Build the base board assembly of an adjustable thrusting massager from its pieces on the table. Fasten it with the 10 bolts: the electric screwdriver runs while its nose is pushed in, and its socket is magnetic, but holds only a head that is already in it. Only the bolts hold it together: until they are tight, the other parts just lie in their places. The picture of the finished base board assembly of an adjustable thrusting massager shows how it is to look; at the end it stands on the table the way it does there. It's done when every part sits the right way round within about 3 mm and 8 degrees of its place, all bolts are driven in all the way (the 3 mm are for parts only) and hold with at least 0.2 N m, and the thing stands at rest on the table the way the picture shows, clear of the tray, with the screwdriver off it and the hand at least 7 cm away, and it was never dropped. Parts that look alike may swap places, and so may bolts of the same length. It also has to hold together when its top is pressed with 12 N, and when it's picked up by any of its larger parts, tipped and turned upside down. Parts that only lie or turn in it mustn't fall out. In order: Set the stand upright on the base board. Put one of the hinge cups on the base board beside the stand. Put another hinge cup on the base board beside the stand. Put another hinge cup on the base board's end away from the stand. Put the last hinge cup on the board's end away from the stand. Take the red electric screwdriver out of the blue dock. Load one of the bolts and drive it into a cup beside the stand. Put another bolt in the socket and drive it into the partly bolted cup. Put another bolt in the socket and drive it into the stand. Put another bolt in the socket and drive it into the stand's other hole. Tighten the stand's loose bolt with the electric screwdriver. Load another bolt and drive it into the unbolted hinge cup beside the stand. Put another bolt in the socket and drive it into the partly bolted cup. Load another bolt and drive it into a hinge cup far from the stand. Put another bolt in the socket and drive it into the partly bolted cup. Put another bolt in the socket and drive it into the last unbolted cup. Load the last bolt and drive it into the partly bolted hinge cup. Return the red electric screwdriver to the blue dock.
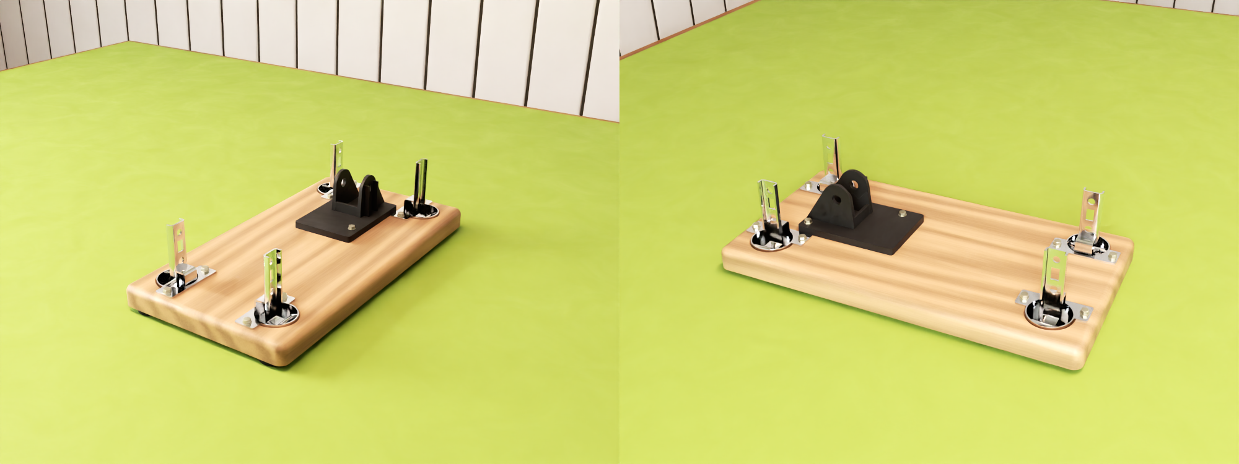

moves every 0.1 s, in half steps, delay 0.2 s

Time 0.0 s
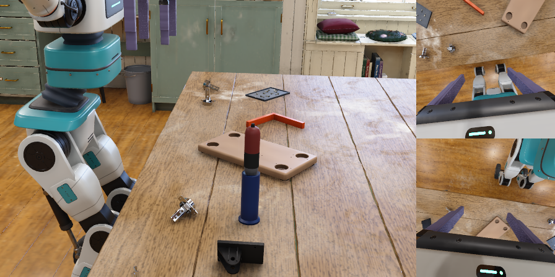C521 R459570593504600499510501600128e397522553 L471587685495600501490501401128e487534754

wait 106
B500500498
R495500497500502500500 L499500496500502500500 B499500492
R488500493500504500500 L499500490500504500500 B497500484
R482500486500506500500 L498500484500506500500 B495500475
R479500485500506500500 L497500482500506500500 B494500467
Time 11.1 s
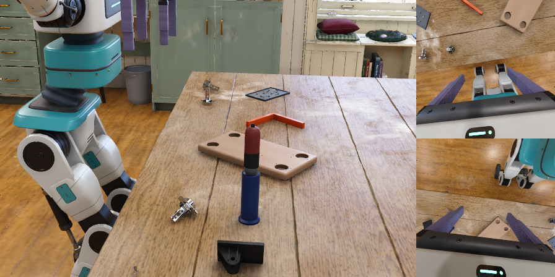C521 R457570591503600499513501599128e396523553 L471587683495600501487501401128e488534753

R477500486500506500500 L498500482500506500500 B493500461
R477500489500506500500 L499500484500506500500 B491500454
R477500490500506500500 L496500484500506500500 B490501447
R476500491500506500500 L496500485499506498500 B489501441
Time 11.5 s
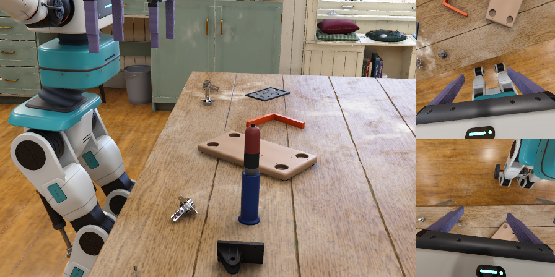C521 R439570583504600499528500596128e378529551 L467587671495600502472501404128e491534740

R481500493498506501500 L496500487499506498500 B489501436
R481500494499506503500 L493500488500506500500 B488501432
R481500495e493514500 L493500488500504500500 B487501428
R484500499500502500500e485504506 L495500489500504500500 B486501425
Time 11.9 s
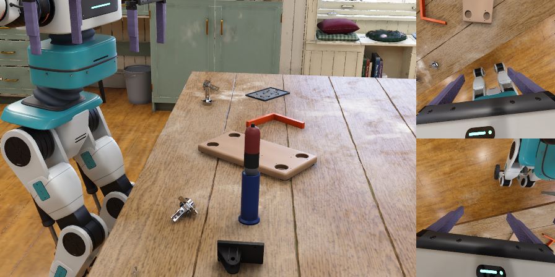C521 R409570576503600497550501587128e347537556 L457587656496600503450501413128e494534719

R486498498500504500500e485496509 L495498491 B486501422
R489498499e488496511 L496500495500502500500 B486501420
R493500501499502501500 L497500497 B486501420
R496500502e495494506 B486501420
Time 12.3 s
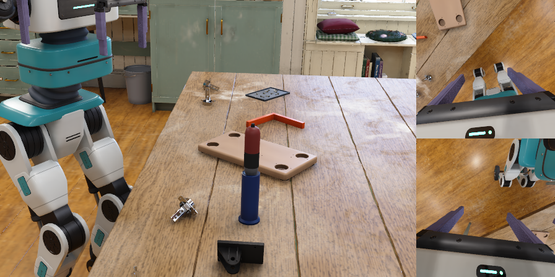C521 R373570577503600497571500571128e310539573 L441587641497600505429501430128e493534694

B486501421
R501500498 B486501423
R504500498e503498495 L502502501 B486501426
R507500499500498500500e506500492 L504500502 B487501429
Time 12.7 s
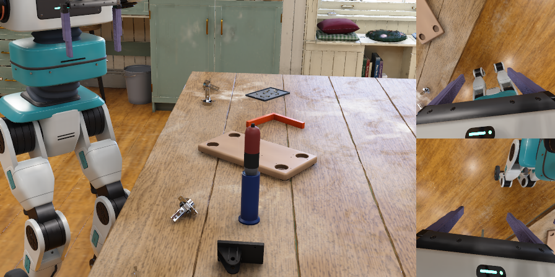C521 R340570588501600496586501550128e278539600 L422587632498600505414501450128e485534670

R510500498e507498490 L507500503499498502500 B488501432
R510500495500496500500e507494492 L509500504500496500500 B489500437
R513500494e507488492 L509500505500496500500 B490500443
R515500492502496501500 L511500505500496500500 B491500449
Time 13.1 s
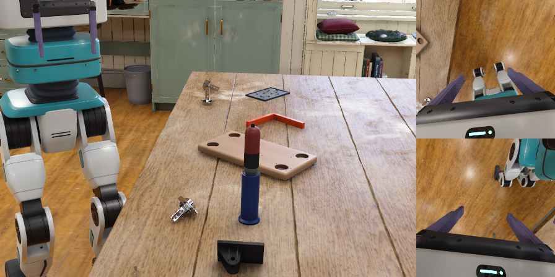C521 R317569602501600496595500531128e257539628 L406587629499600505405501469128e475534652

R519500490500494500500e509474496 L515500505500494500500 B492501456
R521500488500494500500 L515502505500494500500 B493501463
R520500485500494500500e513472496 L516500504500494500500 B494500470
R518498484500494500500 L516500504500494500500 B496500477
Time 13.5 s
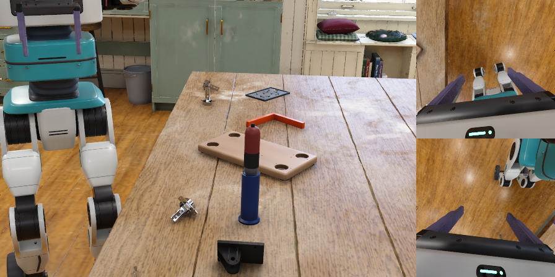C521 R305570613500600496598500521128e247534650 L396587630500600505402501480128e467534641

R518500484500494500500 L516500504500494500500 B498500486
R521500484500494500500 L520500504500494500500 B499500494
R523500484500494500500 L520500505500494500500 B505500499
R517500487498494500500 L514500505500494500500 B516500500
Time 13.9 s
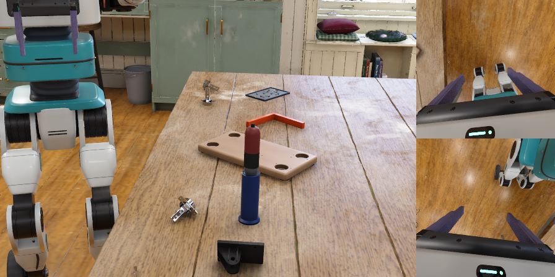C521 R303570615500600497598501519128e246528660 L395587631500600505402501481128e465534638

R511500489 L508502499 B529500500
R507502492500498500500 L506502496502498500500 B540500500
B550500500
B556500500
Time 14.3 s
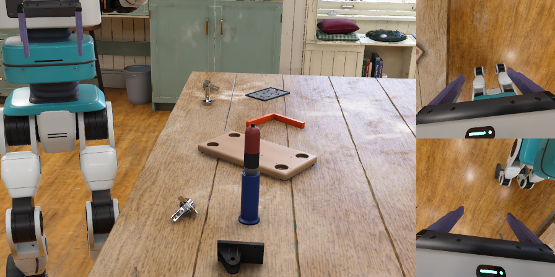C521 R308569605500600496597501523128e250522653 L399587623500600505402501478128e469535633

B560500500
B561500500
B559500500
B554500500
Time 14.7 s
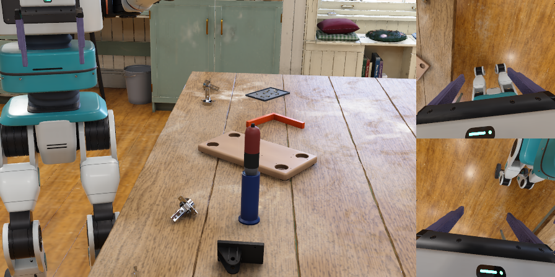C521 R314570579500600496597501523128e256522629 L405587598500600505403501477128e475535609

B546500500
B536500500
B525500500
B513500500
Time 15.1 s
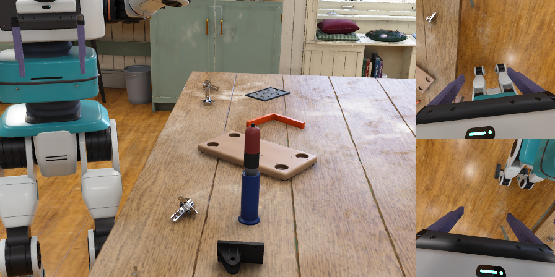C521 R320570557500600496597501523128e261522605 L411587575500600506403501477128e481535585

R500500500 B504500503
R504498498500498500500 L504498504498498500500 B503500511
R513498491500496500500 L512500505498494500500 B508500522
R524502482500494500500 L520502504500492500500 B513500532
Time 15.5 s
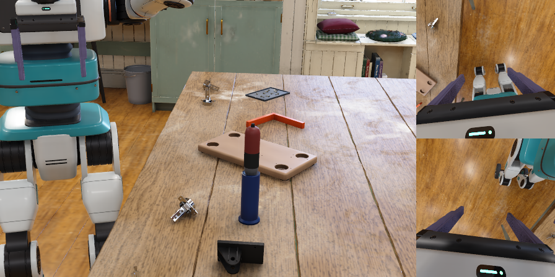C521 R322570551500600496597501524128e263522597 L412587571500600505403501477128e483535578

R528502479500492500500 L522502504502492500500 B518500541
R528500484500490500500 L519500509500492500500 B521501550
R529500487500492500500 L519500509500492500500 B524502558
R527500487500492500500 L518500510500492500500 B527502565
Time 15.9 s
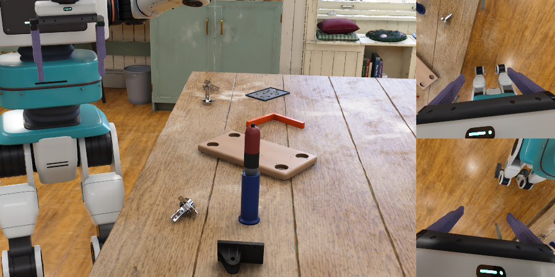C521 R339570536500600496592501539128e273517579 L425587570499600505408501460128e493535585

R523500490501494498500 L514500508500494500500 B529501570
R519500494501496498500 L510500507500496500500 B530502574
R514498497498496499500 L508500507502496501500 B531502576
R513498500498496499500 L508500506 B531502577
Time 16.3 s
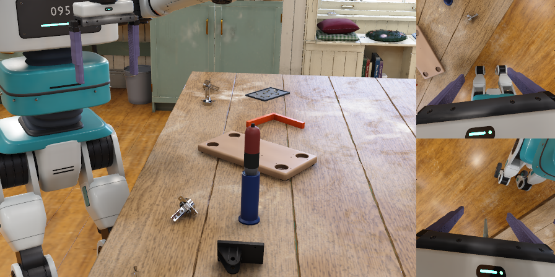C521 R372570515502600497579500562128e297512545 L447587571498600504422501438128e509535599

L503500504500498500500 B531502576
B530502574
R497500500 L498498499 B529502570
R492500501500502500500 L498500496500502500500 B527502566
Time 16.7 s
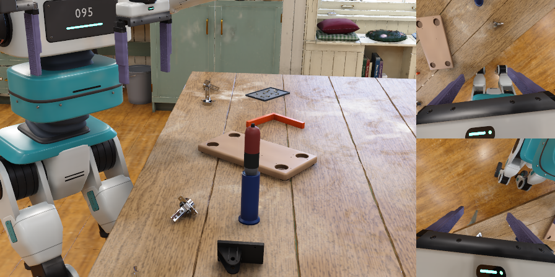C521 R410570502502600497560501580128e330510513 L468587575497600504440501420128e521535618

R487500499500504500500 L495500493500504500500e497494495 B524502560
R482500499500506500500 L496500490500506500500 B521501552
R476500498499506499500 L493498487500506500500 B518501543
R474500494499506498500 L491500484500506500500 B514500534
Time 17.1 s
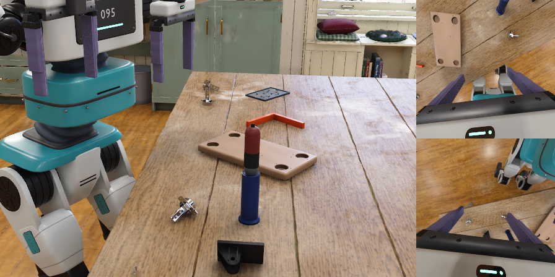C521 R439570499503600498545501590128e361511493 L483587581496600503455501411128e527535635

R471500493500508500500 L492500481500508500500 B509500524
R468500492500508500500 L491500479500508500500 B505500513
R467498492500508500500 L490500480499510498500
R470500493500508500500 L491500482499508498500
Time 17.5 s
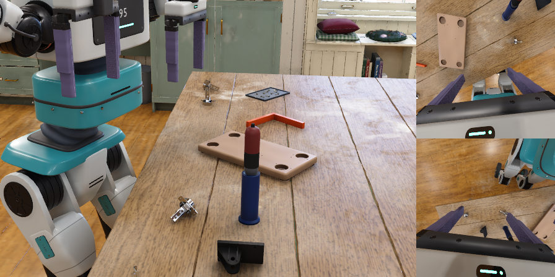C521 R448570497503600498541501591128e374516484 L489587581495600503459501409128e529535640

R478500494500506500500 L493500488500506500500
R488500497 L498500494
L500500497
hold
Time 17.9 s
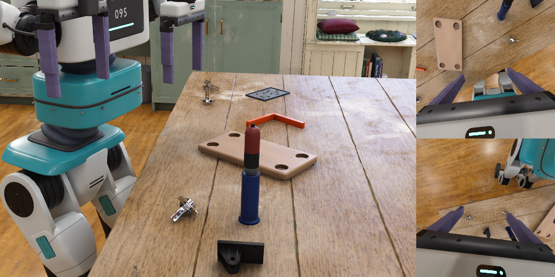C521 R443570496504600498545500589128e370522482 L488587577496600503454501411128e528535636

hold
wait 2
R500500500500502500500
R500500500500500500500
hold
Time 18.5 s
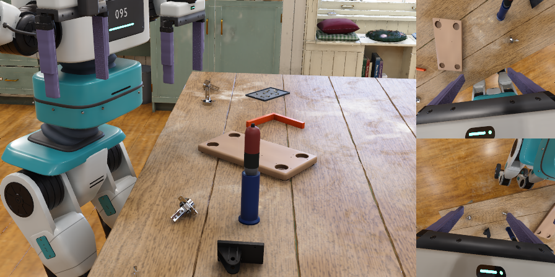C521 R443570496503600498546501589128e370522482 L488587577496600503454501411128e528535636

hold
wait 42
R501498494502504499500
R503496488504510495500
R507496482507514490500
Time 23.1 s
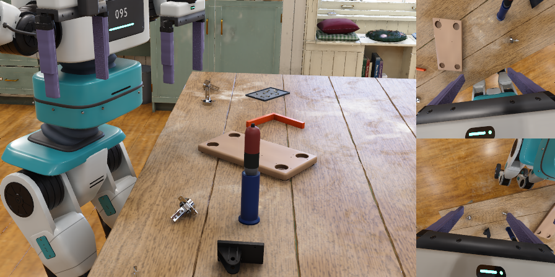C521 R443570496503600498545501589128e370522482 L488587577496600503454501411128e528535636

R509494476509518488500e484526495
R509494468511522487500
R511496464514526485500e482540493
R513500461518528484500
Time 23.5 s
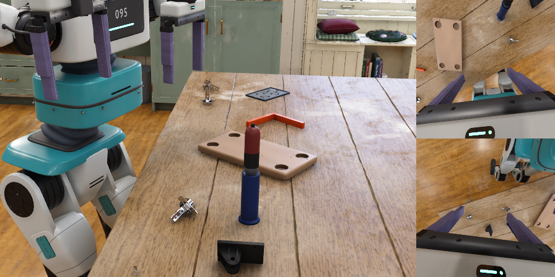C521 R444569492510600502554493584128e368527481 L488587577496600503454501411128e528535636

R517500455521530485500e490556490
R520506453524532485500e496558488
R526512454525532484500e502566486
R532518456529530486500
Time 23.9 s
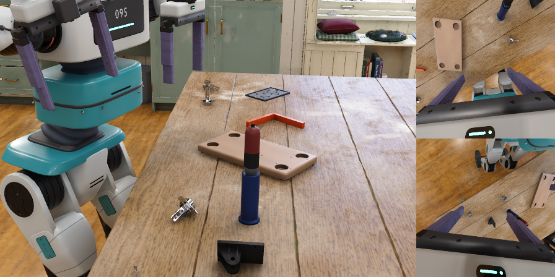C521 R446568482523596513569475568128e365539478 L488587577496600503454501411128e528535636

R539524459532528489500e527572483
R548528464531526492500e543574481
R560534473531524495500e556570481 Le500502500
R574534483532520499500e569558482
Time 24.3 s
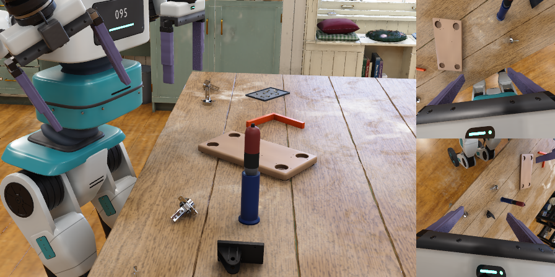C521 R452573472538588527578453542128e367554475 L488587577496600503454501411128e528534636

R582532494530514503500
R592528507526510505500e588534487
R597526518522508509500e592518490
R601518525515506514500e598506495
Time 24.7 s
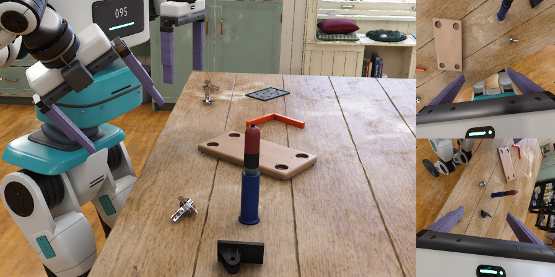C521 R468581468544579542582446517128e384568471 L488587577496600503454501411128e528534636

R598514532509504518500e603492501
R593512536503504520500e600480508
R583510535495504524500e594468513
R573508531486506525500
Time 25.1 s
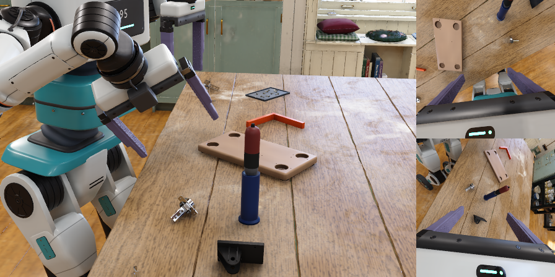C521 R490586474537578551589454507128e407570469 L488587577496600503454501411128e528535636

R562504524480508527500e581452522
R551498515476508525500
R538492504472510523500e560442528
R529490496469512523500
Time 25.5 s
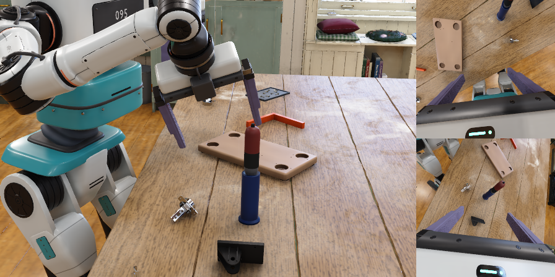C521 R506587481521588543596474506128e428561474 L488587577496600503454501411128e528535636

R522484489469514518500e541446529
R517480485471514514500
R511472482472514513500e527454527
R508472484476512511500
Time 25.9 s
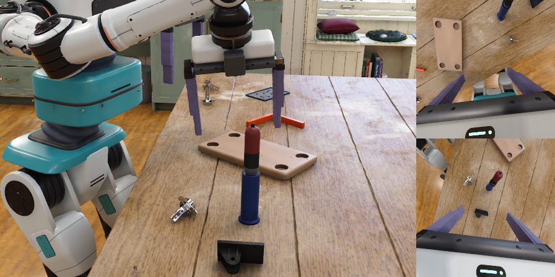C521 R513584481507597521600492501128e440548480 L488587577496600503454501411128e528535636

R507476485480510507500
R505482486484508505500
R503486490488506504500
R499490496494502502500e501486504
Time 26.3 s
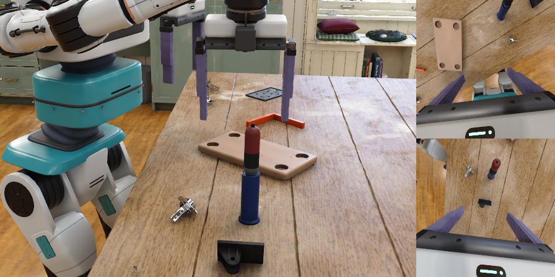C521 R515577477500600503600500492128e446540486 L488587577496600503454501411128e528534636

R499496498497500500500
hold
hold
hold
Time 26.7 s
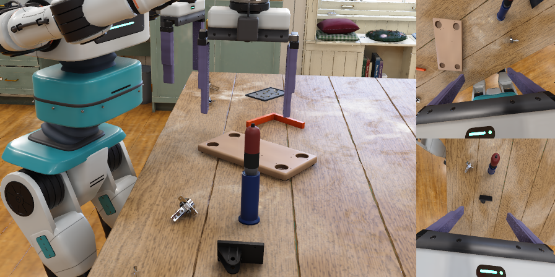C521 R515575476499600496599501490128e447537487 L488587577496600503454501411128e528534636

hold
R500500500
hold
R500504500500500500484
R501518502e495502496
R503536500
R503560500
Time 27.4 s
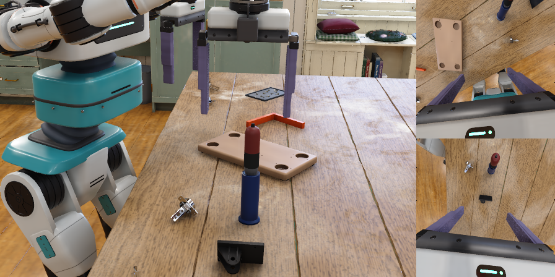C521 R515575476499600496599501490128e447537487 L488587577496600503454501411128e528534636

R501584502e485536479
R500598500
R501602502
R500602500
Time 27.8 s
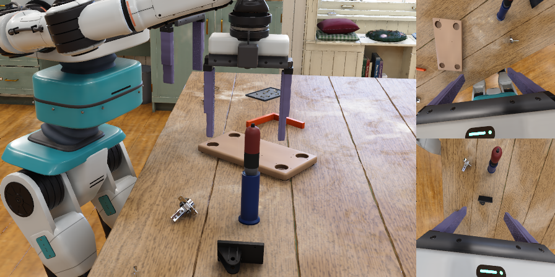C521 R516589476499600496599501490112e445542484 L488587577496600503454501411128e528535636

R499598498
R496592495
R496586498
R498572501
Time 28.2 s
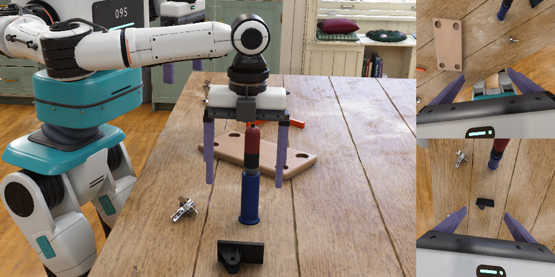C521 R516611476499600496599501490112e442553481 L488587577496600503454501411128e528535636

R498558501
R498538501
R499520498
R500508500
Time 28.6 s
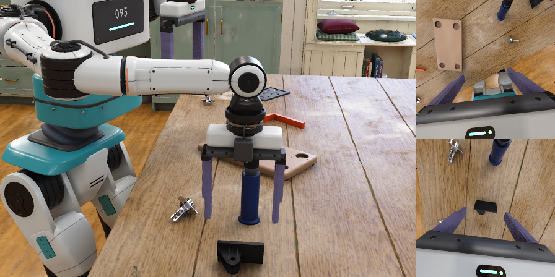C521 R515628476499600496599501490112e441560481 L488587577496600503454501411128e528535636

hold
R500500500
hold
hold
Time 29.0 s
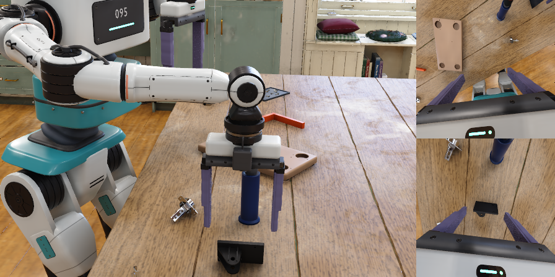C521 R515631476499600496599501490112e441562481 L488587577496600503454501411128e528535636

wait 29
R500506500
R503516500
R503532500
R501546502502498499500
R501546502
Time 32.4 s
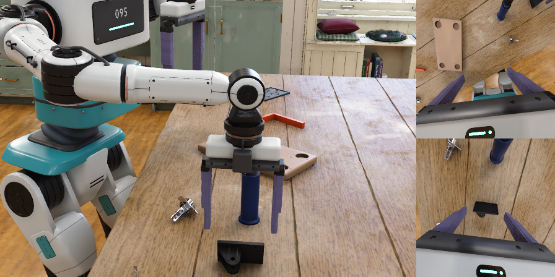C521 R515632476499600496599501490112e441562481 L488587577496600503454501411128e528535636

R503536500
R500524500
R500514500
R500506500
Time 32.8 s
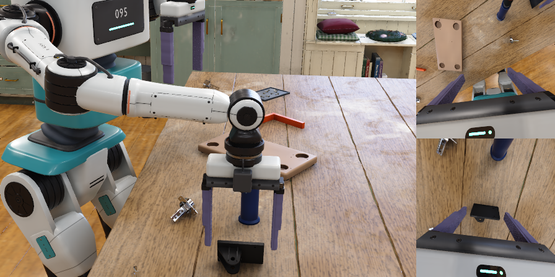C521 R515642476499600497600501490112e442567482 L488587577496600503454501411128e528535636

hold
R500500500500500500460
R500500500500500500460
R500500500500500500460
hold
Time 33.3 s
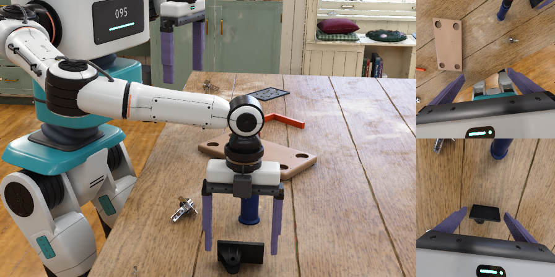C521 R515644476499600497600500490112e442568482 L488587577496600503454501411128e528535636

hold
R500500500500500500460
R500500500500500500490
R500500500500500500490
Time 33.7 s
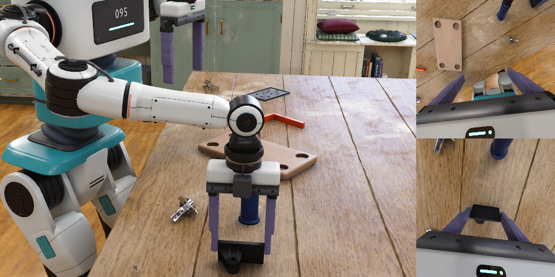C521 R515644476499600497600500490087e442568482 L488587577496600503454501411128e528535636

R500500500500500500490
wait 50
R500496500 L502502499500494503460
R500488500 L508506497498484507460
R498476504500498500500 L520510493496466511460
R494460509500494497500 L533516491494444519500
R487454522502484493500 L539520489493430528460
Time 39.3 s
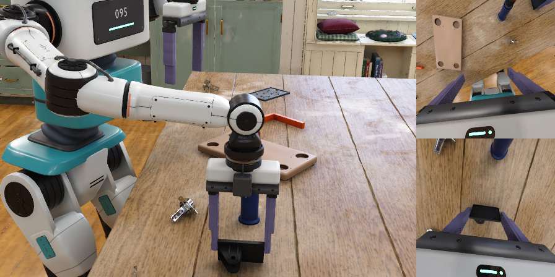C521 R515642476499600497600500491087e442567482 L488588577493600502459499409128e528536637

R474460542506468488500 L543524488495424531473
R462466560507454482500 L544524485499422533500
R453468572508444477500 L544524485503420535500
R451470578507438475500 L544524485507422540500e502530543
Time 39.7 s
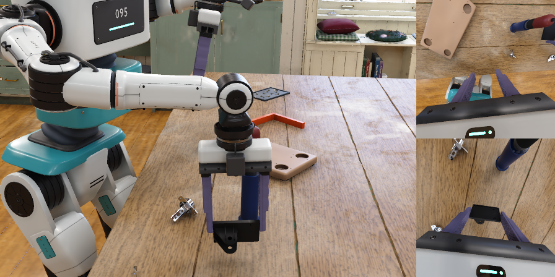C521 R512634482505600499600495504087e434564477 L496592575476597490510492401062e531543649

R455474580504436472500 L545524484511424542500
R462476583502434469500 L545524484514426542500
R467476587498432464500 L547522483518430544500
R474478589496432461500e440498492 L547522483523432548500
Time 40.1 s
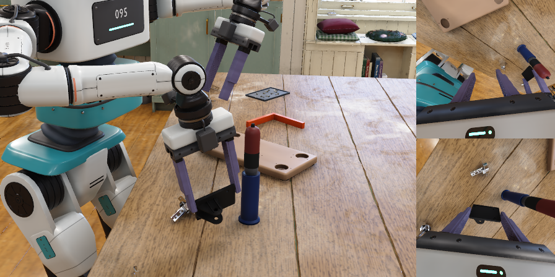C521 R503627498524597508584475547087e416564470 L504597571458588475565510425062e532551658

R485480588491432457500 L545522484525434551500
R499482586487434455500 L547520486528438551500
R511484586484438452500 L548520487531440552500
R523488585480440450500 L544522485532446551500
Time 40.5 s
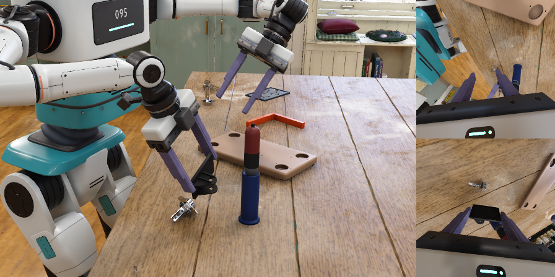C521 R498622517544587522539459583087e403564468 L514601566444574463583548472062e532558659

R532490583476442448500 L537522483530454547500
R538492582476448448500 L520522483523466538500
R541494576475452449500 L500524483514480522500
R537496564477460455500 L487520485507490510500
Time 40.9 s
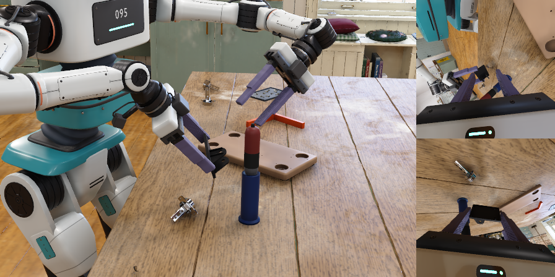C521 R503618537562571535482470594087e403568469 L524605562435560454559579519062e532564654

R528498544483474467500 L484516489
R516500525490486480500 L488508494
R507500510 L495504496
hold
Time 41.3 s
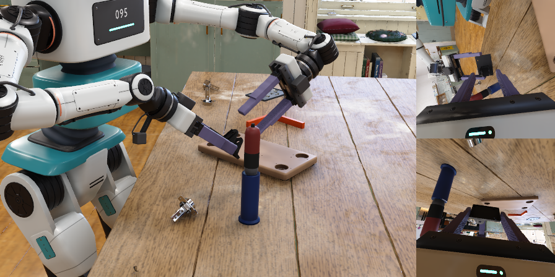C521 R510617552571555544448498586087e410575471 L522609559433556451547583530062e532567653

R500500500 L500500500500500500500
hold
hold
hold
hold
